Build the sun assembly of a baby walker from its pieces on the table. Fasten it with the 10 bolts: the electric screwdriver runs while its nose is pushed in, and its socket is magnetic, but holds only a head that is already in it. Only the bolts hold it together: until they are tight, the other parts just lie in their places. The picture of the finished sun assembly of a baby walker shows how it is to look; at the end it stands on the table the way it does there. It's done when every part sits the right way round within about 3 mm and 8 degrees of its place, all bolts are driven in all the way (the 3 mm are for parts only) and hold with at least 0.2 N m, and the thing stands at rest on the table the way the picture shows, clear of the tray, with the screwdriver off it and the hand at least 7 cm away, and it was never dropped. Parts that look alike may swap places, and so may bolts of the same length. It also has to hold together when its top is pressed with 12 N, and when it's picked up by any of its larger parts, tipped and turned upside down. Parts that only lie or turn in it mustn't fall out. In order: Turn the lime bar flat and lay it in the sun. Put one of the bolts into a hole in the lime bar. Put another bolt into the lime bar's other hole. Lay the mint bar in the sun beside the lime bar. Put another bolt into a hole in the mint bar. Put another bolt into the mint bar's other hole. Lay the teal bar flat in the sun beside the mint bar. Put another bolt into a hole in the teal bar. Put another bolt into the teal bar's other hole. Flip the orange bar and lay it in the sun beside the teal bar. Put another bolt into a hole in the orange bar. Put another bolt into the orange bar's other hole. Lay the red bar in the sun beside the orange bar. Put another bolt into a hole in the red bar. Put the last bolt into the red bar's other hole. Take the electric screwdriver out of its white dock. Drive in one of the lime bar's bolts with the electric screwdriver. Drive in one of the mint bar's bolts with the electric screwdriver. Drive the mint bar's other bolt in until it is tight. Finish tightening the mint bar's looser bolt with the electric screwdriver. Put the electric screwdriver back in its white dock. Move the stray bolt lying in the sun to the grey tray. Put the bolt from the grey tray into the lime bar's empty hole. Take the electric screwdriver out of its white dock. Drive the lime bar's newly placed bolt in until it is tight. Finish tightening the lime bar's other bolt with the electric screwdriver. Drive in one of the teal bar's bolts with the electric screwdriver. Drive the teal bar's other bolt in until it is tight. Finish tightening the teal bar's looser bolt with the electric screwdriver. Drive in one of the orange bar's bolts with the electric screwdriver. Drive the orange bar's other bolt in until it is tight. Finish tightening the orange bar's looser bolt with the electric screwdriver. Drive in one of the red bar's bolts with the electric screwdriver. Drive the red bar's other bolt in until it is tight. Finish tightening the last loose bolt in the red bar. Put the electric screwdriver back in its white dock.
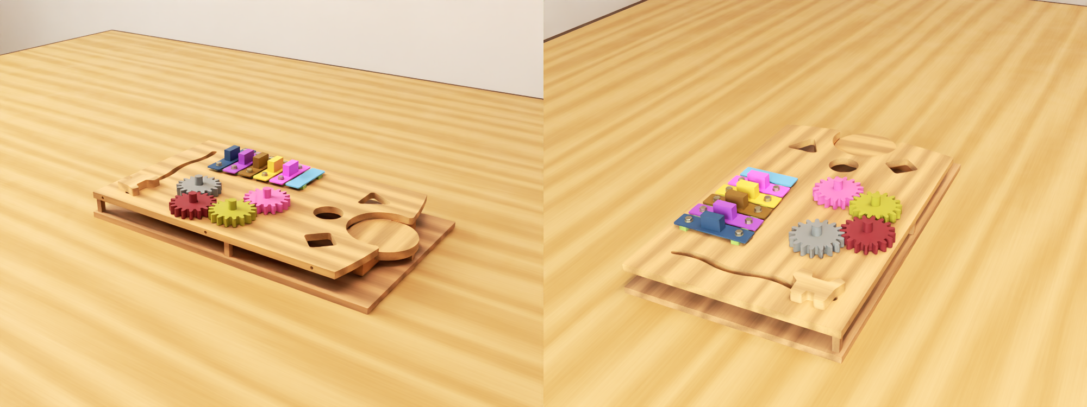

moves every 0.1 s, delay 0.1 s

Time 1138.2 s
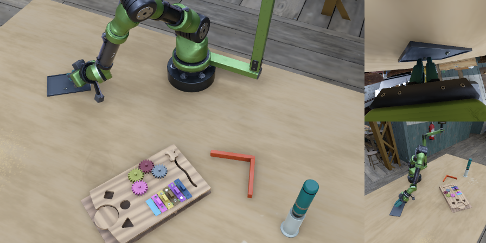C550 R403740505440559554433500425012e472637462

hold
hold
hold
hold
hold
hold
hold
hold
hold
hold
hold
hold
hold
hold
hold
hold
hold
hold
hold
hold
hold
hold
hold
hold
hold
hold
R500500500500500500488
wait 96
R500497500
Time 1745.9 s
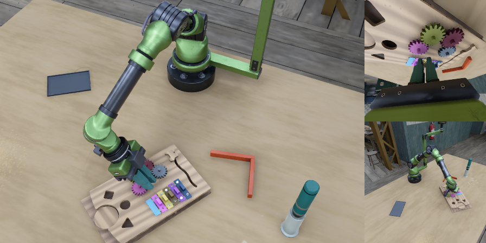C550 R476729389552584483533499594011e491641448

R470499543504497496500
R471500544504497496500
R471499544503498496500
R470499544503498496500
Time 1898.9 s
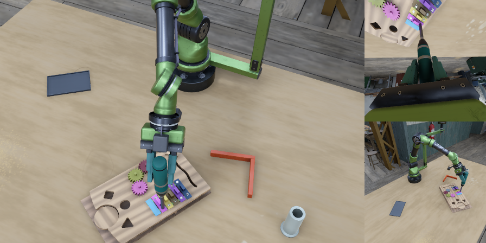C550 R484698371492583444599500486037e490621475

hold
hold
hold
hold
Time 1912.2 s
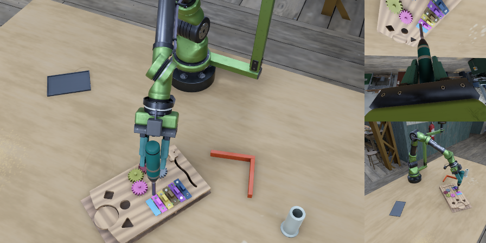C550 R479695380490582444599502486037e495617483

R495500503
hold
R500499500500501500500
hold
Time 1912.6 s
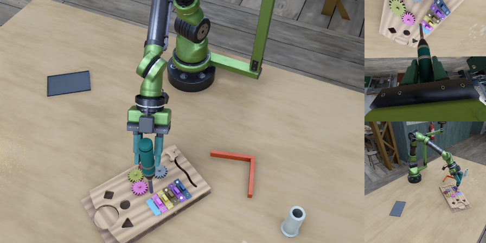C550 R477695382492582444599500486037e493617485

hold
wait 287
R501499499
R504501497
R506502495
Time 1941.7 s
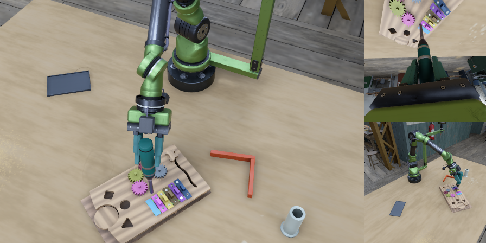C550 R477695382492582444599499485037e493617485

R505503494
R504504496
R502503498
R501503500
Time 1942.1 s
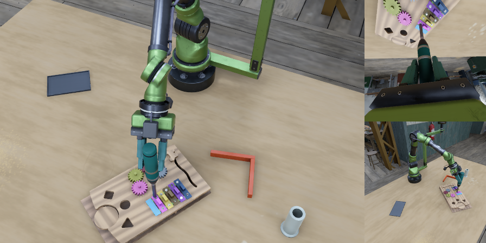C550 R479697379492582444599499485037e493618482

R501503500
R500503501
R500502501
R500503501
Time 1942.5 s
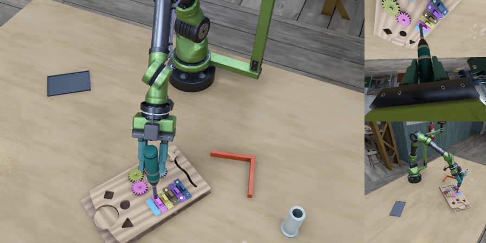C550 R479698379492582444599500485037e493618482

R500504501
R500504501
R500505501501500499500
R500505501
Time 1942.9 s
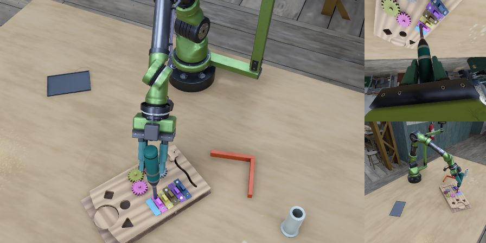C550 R479699379492582443599500485037e493618482

R500505501
R501505501
R501505501
hold
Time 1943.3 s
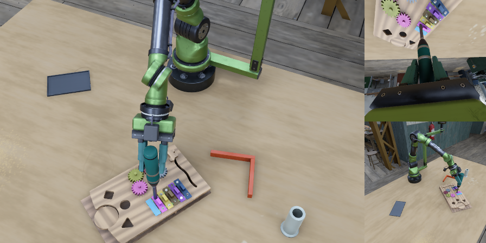C550 R479699379492582443599499485037e492618481

R501506502
hold
R500506501
hold
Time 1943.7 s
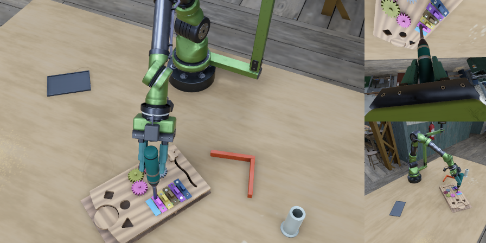C550 R479700379492582443599499485037e493618482

hold
hold
hold
hold
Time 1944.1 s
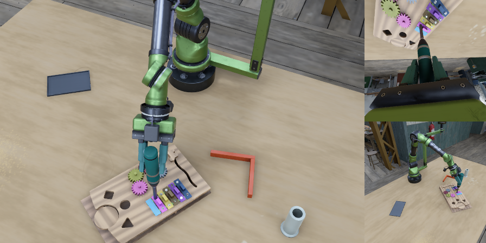C550 R479700379492582443599499485037e492618481

R500506501
R500505502
hold
hold
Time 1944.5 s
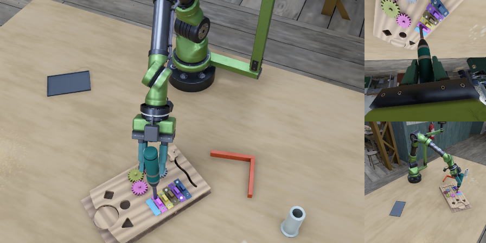C550 R479700379492582443599499486037e492618481

hold
hold
hold
hold
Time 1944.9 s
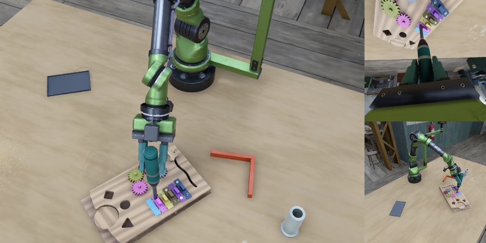C550 R479700379492582443599499485037e492618482

hold
hold
hold
hold
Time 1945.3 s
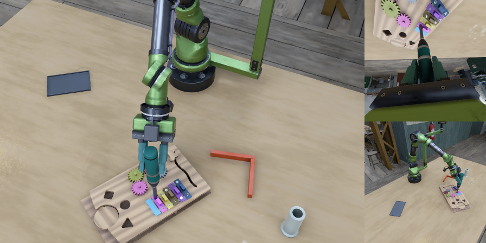C550 R479700379492582443599499485037e492618482

hold
hold
hold
hold
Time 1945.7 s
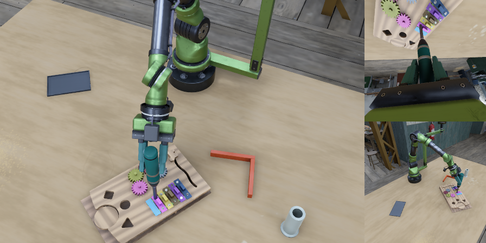C550 R479700379492582443599499485037e492618482

hold
hold
hold
hold
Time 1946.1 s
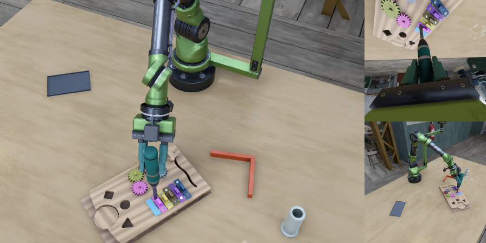C550 R479700379492582443599499485037e492618482

hold
hold
hold
hold
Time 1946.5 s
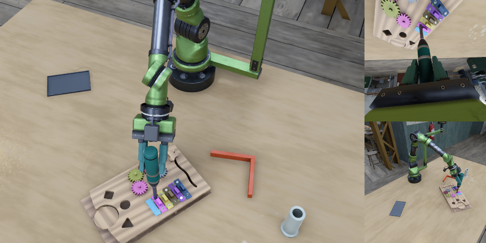C550 R479700379492582443599499485037e492618482

hold
hold
hold
hold
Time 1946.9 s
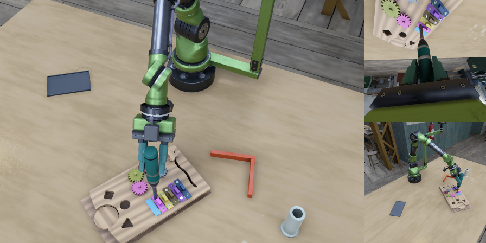C550 R479700379492582443599499485037e492618482

hold
hold
hold
hold
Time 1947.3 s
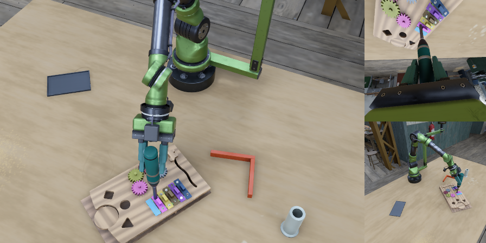C550 R479700379492582443599499485037e492618482

hold
R500504501
R498502501501500498500
R495500501501500496500
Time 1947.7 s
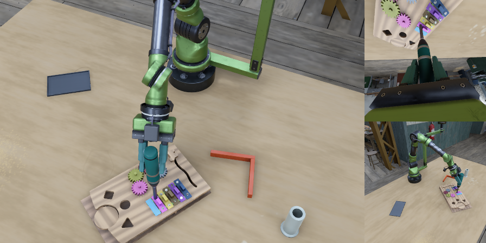C550 R479700379492582443599499485037e492618481

R491500501500500493500
R487501502500501490500
R485502502499501489500
R484503503499500488500e470509505
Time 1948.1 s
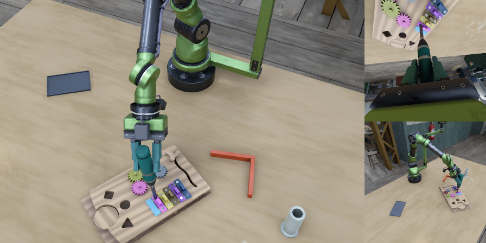C550 R476699380499582442599491486037e487619483

R484504502499500488500
R484504502499500488500
R486505503499500489500
R487506503499500490500
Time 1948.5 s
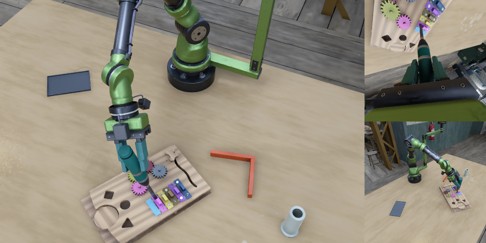C550 R468700381516578440594470486037e473624485

R492505502500500494500
R496503501501500498500
R499501500501500500500
hold
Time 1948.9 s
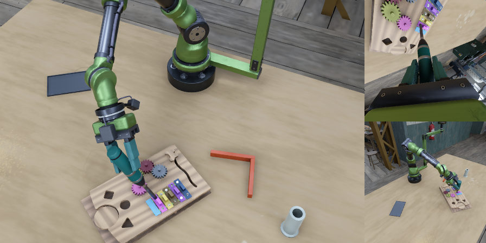C550 R465702381525575439590459487037e466628487

R500499500
R500498500
R500497500
R500495500
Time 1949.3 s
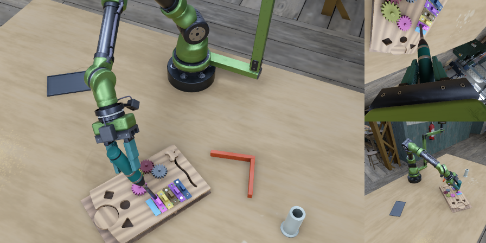C550 R465702381525575439590459486037e466628486

R500493500
R501491500
R505488499500500503500
R510487498500500507500
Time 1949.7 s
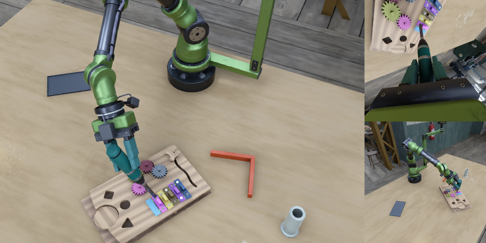C550 R465699381524576440591460486037e468627487

R517490498501500510500
R523493499502500511500
R528495499502500512500
R531497499501500513500
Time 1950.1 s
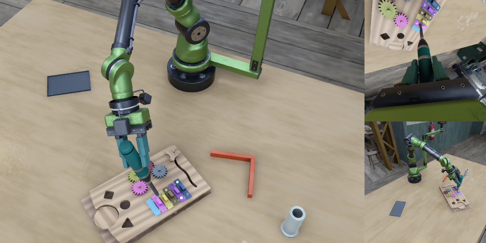C550 R472695381514580441595473486037e479621486

R531498500501499513500
R529498500501499512500
R525499499501500509500
R519501498501500507500
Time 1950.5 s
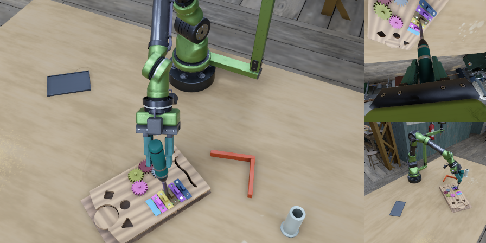C550 R485694380498582443599493486037e493617484

R510501499
hold
hold
hold
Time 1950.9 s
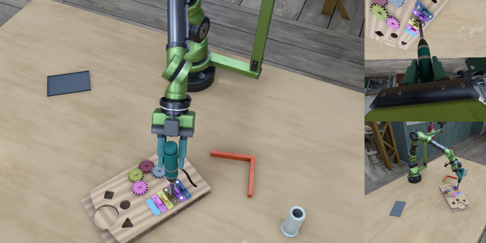C550 R491695380493583444599499486037e496617483

hold
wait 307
R500499499500502501500
R500499499500504501500
R501500498500508500500
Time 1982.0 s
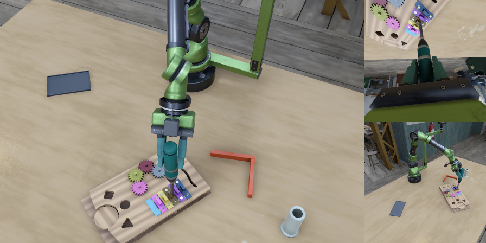C550 R490695380493583444599499486037e497617483

R501500497499512500500
R502500497500514500500
R503500497500515499500
R502501497499515500500
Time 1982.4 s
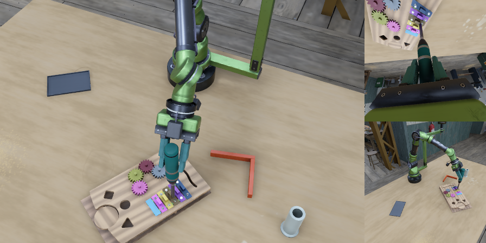C550 R491695378483583446595500469037e500617481

R501501498499513500500
R501501499500510500500
R500502500500507500500
R500502501500504500500
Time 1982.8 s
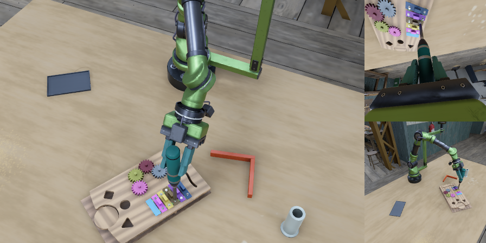C550 R492696377473583451587499451037e503618477

R500501501500502500500
R500500500
R500501500
R500501500
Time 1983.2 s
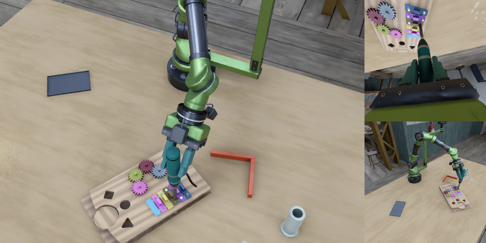C550 R492697378471583452585499447037e503618476

R499501500
R499500502499495500500
R499500505496488500500
R499500507495483500500
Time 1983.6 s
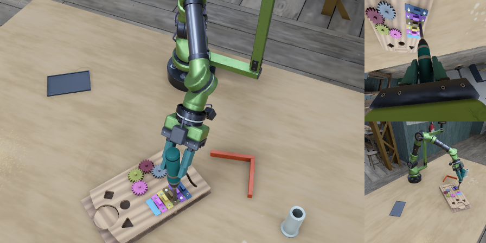C550 R491698378473582450587498450037e503618477

R499500506495482501500
R500501506495482501500
R500501507495482501500
R500501506495482502500
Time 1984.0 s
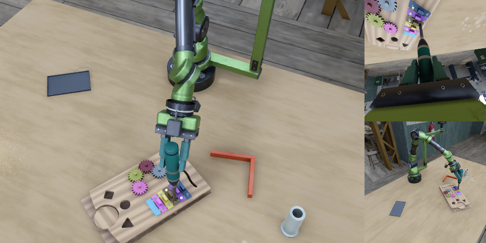C550 R491698380488577438597495475037e500616484

R500501506495482502500
R500501504497483502500
R500501502499483503500
R501501501500482504500
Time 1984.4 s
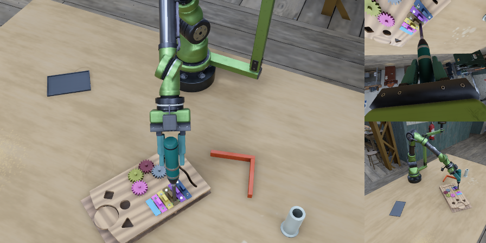C550 R491698383504572431600497502037e490616489

R500500501500482503500
R500500501500482503500
R500500500500482503500
R500500500500482504500
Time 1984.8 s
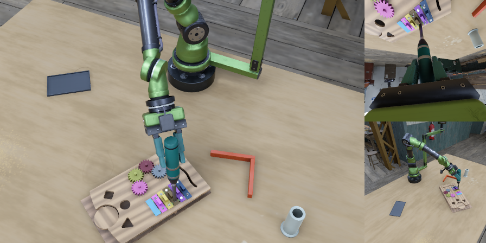C550 R492698383520572433595502530037e474622491

R500500501500483504500
R500500501500488502500
hold
R500500498502499501500
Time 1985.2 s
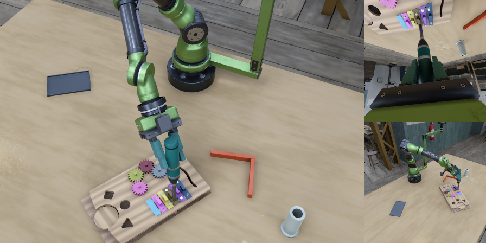C550 R492698383531573439586505550037e462629490

R501500494505500502500
R501499492506504502500
R501499491507509501500
R500499491507511501500
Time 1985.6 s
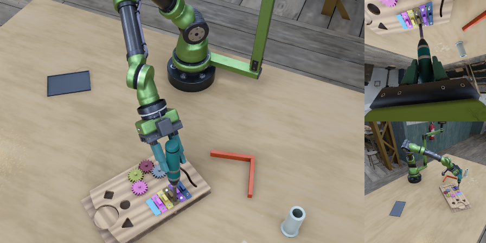C550 R493698381531576443586503551037e465629486

R500499491506511501500
R500499493505513501500
R499499495503515501500
R499499497501517501500
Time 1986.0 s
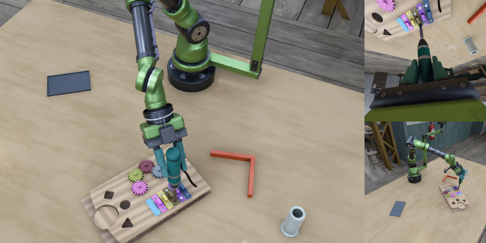C550 R493698377521582446594499535037e474625481

R499499499500517501500
R499499500500517501500
R498499500500517501500
R499499500500517501500
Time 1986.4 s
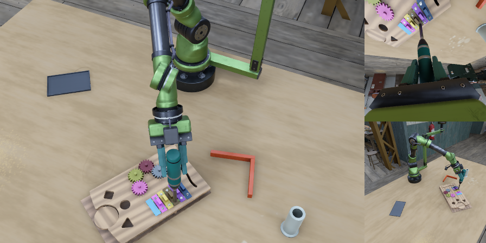C550 R492698376506583444600499509037e485621480

R499499500500517501500
R499499500499512501500
R499500500
R499500500
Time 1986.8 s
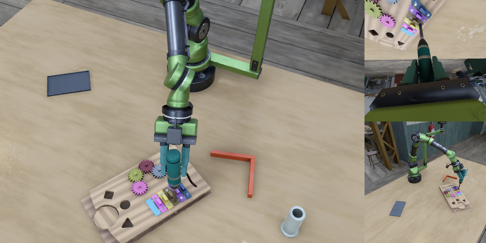C550 R492698376493583444599499486037e493619479

R499501501
hold
R499501500500500501500
hold
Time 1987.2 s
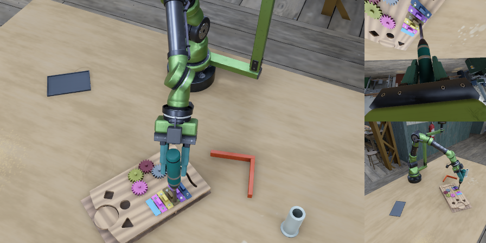C550 R492698376493582444599499486037e493618480

hold
hold
hold
hold
